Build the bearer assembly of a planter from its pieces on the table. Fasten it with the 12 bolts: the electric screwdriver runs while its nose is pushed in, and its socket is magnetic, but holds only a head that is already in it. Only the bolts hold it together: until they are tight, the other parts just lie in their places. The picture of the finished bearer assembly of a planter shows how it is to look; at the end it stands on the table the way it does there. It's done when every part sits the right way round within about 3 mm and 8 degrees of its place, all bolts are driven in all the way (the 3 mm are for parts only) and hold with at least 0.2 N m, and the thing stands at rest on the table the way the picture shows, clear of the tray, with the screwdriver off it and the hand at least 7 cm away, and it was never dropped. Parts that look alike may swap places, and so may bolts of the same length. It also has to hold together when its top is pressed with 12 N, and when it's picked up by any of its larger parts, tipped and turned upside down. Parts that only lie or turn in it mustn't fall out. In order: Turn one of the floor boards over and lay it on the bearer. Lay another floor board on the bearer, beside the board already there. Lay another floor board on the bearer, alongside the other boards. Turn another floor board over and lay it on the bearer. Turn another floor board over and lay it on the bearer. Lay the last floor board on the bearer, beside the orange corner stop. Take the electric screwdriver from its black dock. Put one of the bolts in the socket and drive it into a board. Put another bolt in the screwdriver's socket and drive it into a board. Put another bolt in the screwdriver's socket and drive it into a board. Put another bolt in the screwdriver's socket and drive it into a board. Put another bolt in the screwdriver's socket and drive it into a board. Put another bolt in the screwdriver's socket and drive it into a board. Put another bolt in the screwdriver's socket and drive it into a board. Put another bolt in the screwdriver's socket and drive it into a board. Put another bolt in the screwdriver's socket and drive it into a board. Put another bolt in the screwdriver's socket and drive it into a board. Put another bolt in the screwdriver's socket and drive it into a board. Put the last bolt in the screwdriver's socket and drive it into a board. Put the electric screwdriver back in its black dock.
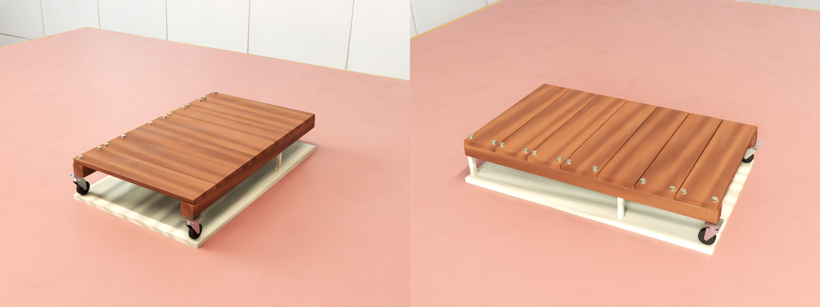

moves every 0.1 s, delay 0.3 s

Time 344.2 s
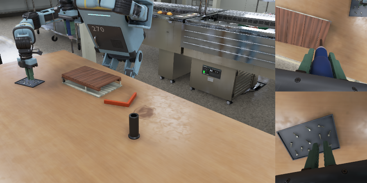C526 R341647589500600500587500452012e328576663 L404583602501600500420500560034e479542590

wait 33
R501501500
R501503500500498500500
R502506501500497500500
R502508503500496500500
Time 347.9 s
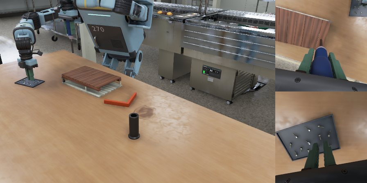C526 R341647589500600500587500452012e328576663 L404583602501600500420500560034e479542590

R502507503501496501500
R501504502
R501502501500499500500
hold
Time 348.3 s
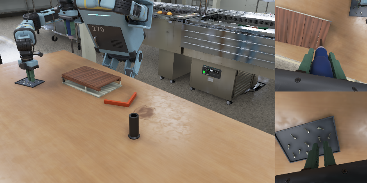C526 R342649590500600500589500455012e329577664 L404583602501600500420500560034e479542590

hold
hold
hold
hold
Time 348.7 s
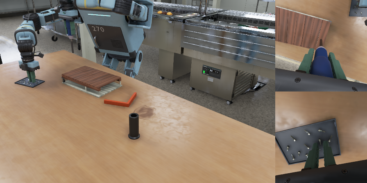C526 R343651590499600501590501457012e329578664 L404583602501600500420500560034e479542590

R500502500
R499503500
R500503500
R500503500
R500503500
hold
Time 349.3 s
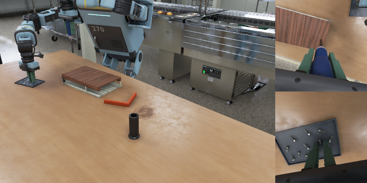C526 R342651590499600501590501457012e329578664 L404583602501600500420500560034e479542590

R500501499
R500501499
R500502500
R501503501
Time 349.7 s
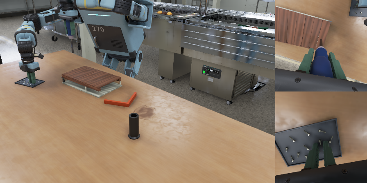C526 R342652590499600501590501457012e329578663 L404583602501600500420500560034e479542590

hold
R500500500
R500500501
hold
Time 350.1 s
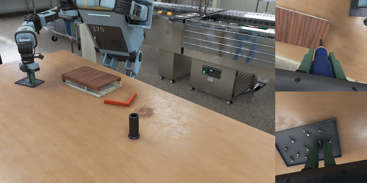C526 R342653590499600501590501457012e329579663 L404583602501600500420500560034e479542590

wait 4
R500500500500500500496
hold
R500500501500500500497
hold
R500500500500500500497
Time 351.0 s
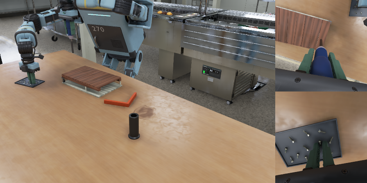C526 R342653590499600501590501457006e329579663 L404583602501600500420500560034e479542590

hold
R500499500
R500496500500500500504
R500492500
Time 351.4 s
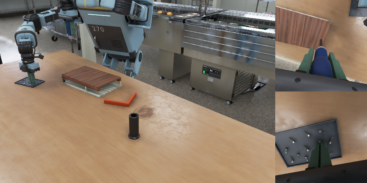C526 R342653590499600501590501457002e329579664 L404583602501600500420500560034e479542590

R499486499
R499482499
R500479499
R501480499
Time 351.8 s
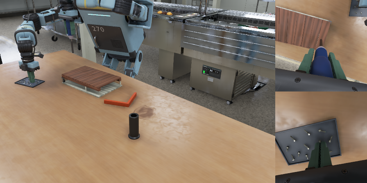C526 R342651590499600501590501457002e329578664 L404583602501600500420500560034e479542590

R500488500
hold
R500500500
hold
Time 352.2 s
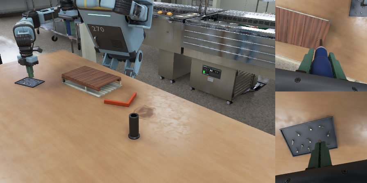C526 R342642590499600501590501457002e328574664 L404583602501600500420500560034e479542590

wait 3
R501496500500501499500 L503498499
R503491502500501497500 L506496497
R518491506502504488500 L510496495
R536494512504507478500 L512500494
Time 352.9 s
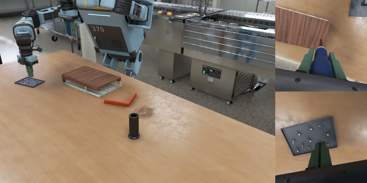C526 R342642590499600501590501457002e328574664 L405583602501600500420500560034e479542590

R544496514506510473500 L509503495500501500500
R545496513507512472500 L503504498
R545495511509513472500 L500503500
R543493509510514472500
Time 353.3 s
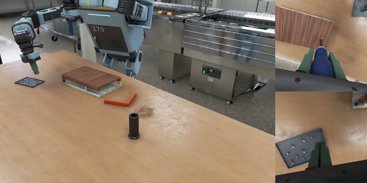C526 R353638593522597504585483450002e326575666 L409583600501600500420500560034e483542589

R541490508511515473500 L500500500
R538489508513516474500
R535487507514517475500e498517511
R533485507516517476500
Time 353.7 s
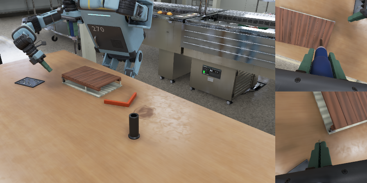C526 R372636597561579507560460430002e325583669 L409584600501600500421500561034e484543588

R532484505517517477500
R531486503518517478500
R529487500519518479500
R527489499520517480500
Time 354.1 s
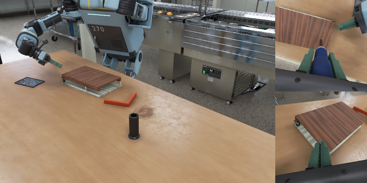C526 R387630600586550502524463410002e325591674 L409584600501600500420500561034e484543588

R525493498518514483500 L500501500
R524497496515511487500 L500505500
R520500496509507493500 L500506500
R515501498 L500504501
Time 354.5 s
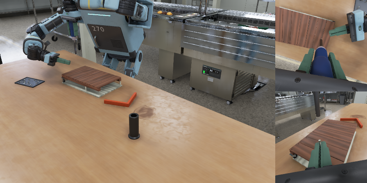C526 R400625600597523489492489401002e325600679 L409584600501600500421500561034e484543588

R509501500 L500503501
L500503500
L500501500
hold
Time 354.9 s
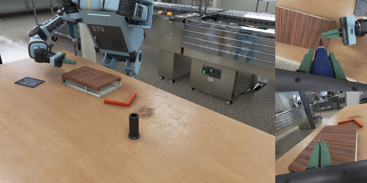C526 R408625599597515483483501402002e327604680 L409586600501600500421500561034e484545588

R500500500
Re499498499
hold
hold
hold
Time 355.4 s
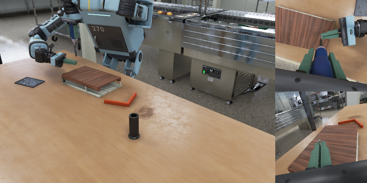C526 R408625599597516483483501401002e327605680 L409587600501600500421500561034e484545588

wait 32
L500501499
L497507497
L496511496
L497512498
L499510500
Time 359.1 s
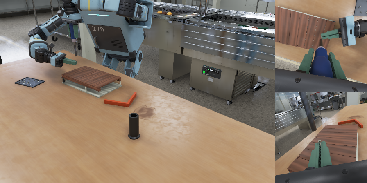C526 R408625599597516483483501401002e327604680 L409587600501600500421500561034e484545588

L501507501
L501505500
L500505500
L500506500
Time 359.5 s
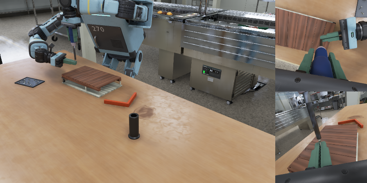C526 R408625599597516483483501401002e327604680 L408593599501600500421500561034e483548587

L500507500
L500506501
hold
L500502500
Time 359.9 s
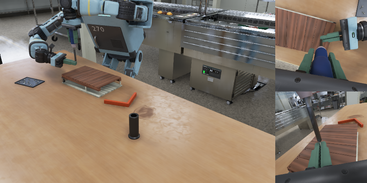C526 R408625599597516483483501402002e327604680 L408595599501600500420500561034e483549587

L500498500500500500500
L500496501
R500499500500500499500
hold
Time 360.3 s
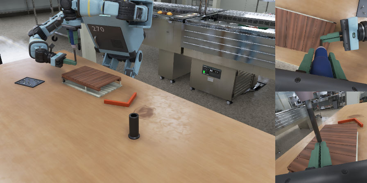C526 R408625599597517483483501402002e327604680 L408595599501600500420501560034e483549587

R500501500
hold
hold
hold
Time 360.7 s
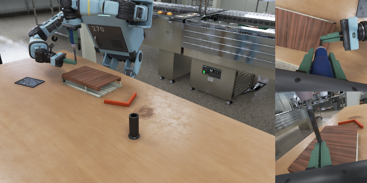C526 R408625599597515483483501402002e327604680 L408594599501600500420501560034e483549587

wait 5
R500501500500500500514
R500501500500500500510
L500498500
hold
hold
hold
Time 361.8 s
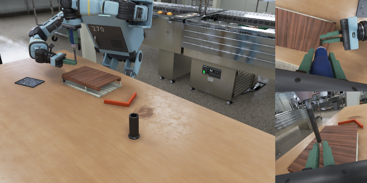C526 R408625599597515483483501402012e327604680 L408594599501600500420501561034e483549587

hold
R493498501 L503494499
R485496503 L508489498
R475500503507500505500 L521489495
R468507503515499512500 L535494491
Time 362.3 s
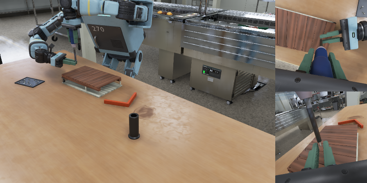C526 R408625599597515483483501402012e327604680 L408594599501600500420501561034e483549587

R465512502521500517500 L543498487
R467516501524502519500e490464491 L543502487
R467516500523505521500 L543504489
R467515499522507522500 L543504490e544504501
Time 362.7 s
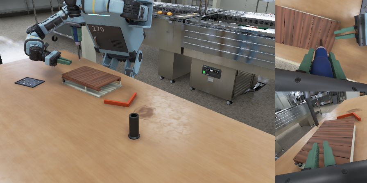C526 R398625600596525486483510402012e323598681 L417591597500600500420501561034e492548586

R467514499521510522500 L543502489
R466514499519512522500 L542502487
R464515500518514522500 L543504487
R463510498516516522500 L543503488
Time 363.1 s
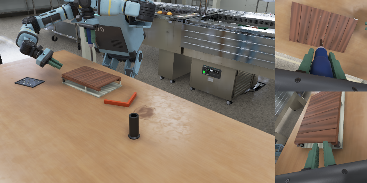C526 R383632601583556494469536412012e320583677 L436592591500600500420500561034e512550585

R463509497514518522500 L543504489
R462507496513519522500 L542504489
R461505496511520522500 L539506488
R461503497509521522500 L535508489
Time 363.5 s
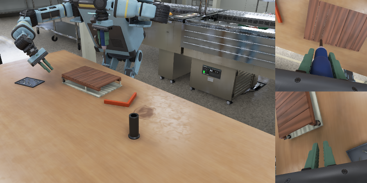C526 R367638600559581498439543434012e320572674 L455594586500600500420500561034e531553588

R459502497507522521500 L526509492
R459501497505522521500 L514509497
R466505498503519518500 L505509500
R475510498501515514500 L501508501
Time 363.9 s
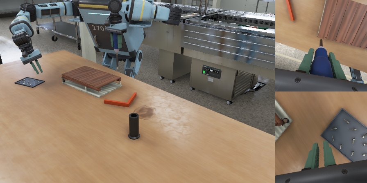C526 R351640599529596500411527463012e322563671 L472597581500600500420500561034e546557595

R487514499500509508500 L500506500
R497513500500503503500 L500504500
R501509501 L500503500
R501504501 L500503500
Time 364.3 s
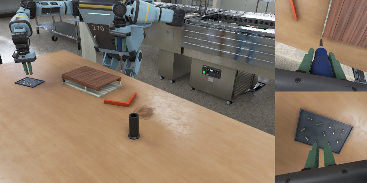C526 R336643598503600500400503492012e324559668 L476601580501600500420500561034e550559597

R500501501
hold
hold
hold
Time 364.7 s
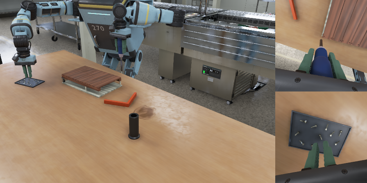C526 R335646598501600500400501494012e325560667 L476603580501600500420500561034e550560597

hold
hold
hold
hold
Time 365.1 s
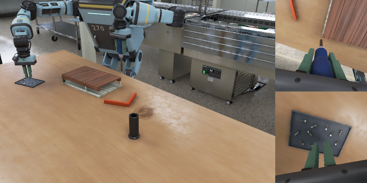C526 R335646598501600500400501494012e325560668 L476603580501600500420500561034e550560597

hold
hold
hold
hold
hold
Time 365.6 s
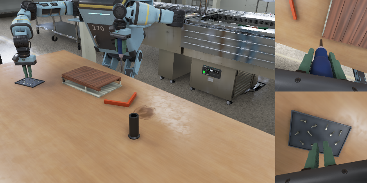C526 R335646598501600500400501494012e325560668 L476603580501600500420500561034e550560597

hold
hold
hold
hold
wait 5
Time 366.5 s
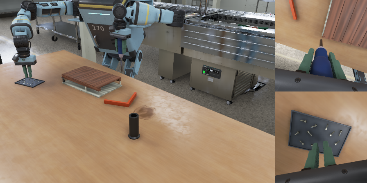C526 R335646598501600500400501494012e325560668 L476603580501600500420500561034e550560597

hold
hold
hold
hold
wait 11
